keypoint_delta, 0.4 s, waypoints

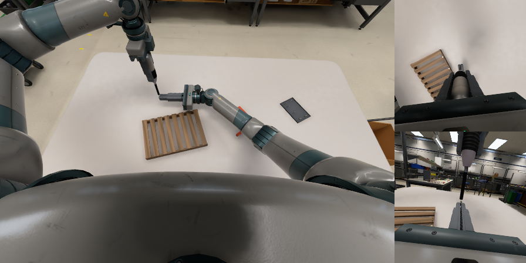R -186 610 478, -100 6 5, 5 0 100, 2. L -195 458 477, -1 100 0, 6 0 100, 36. Base. Camera 705, 0 91 42, 100 0 0

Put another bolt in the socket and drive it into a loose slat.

R500499500500501496500501505 L501509500498501465503501535 B500500500
